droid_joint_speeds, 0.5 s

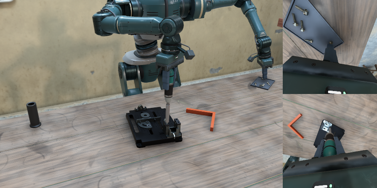R joints 92 29 -85 63 -91 96 5, 589 -207 245, 1 0 -100, 50 -87 1, 30. L joints 18 97 -62 97 -105 42 -101, 289 590 24, 10 19 -98, -91 42 -1, 0. Torso joints 396. Base. Camera 1364 -634 655, -82 34 -45, 38 92 0

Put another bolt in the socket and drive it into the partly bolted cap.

[-0.01, 0.00, 0.00, -0.01, -0.01, -0.02, -0.01, 1.00, 0.00, 0.00, 0.00, 0.00, 0.00, 0.00, 0.00, 1.00, 0.000, 0.000, 0.000, 0.000]
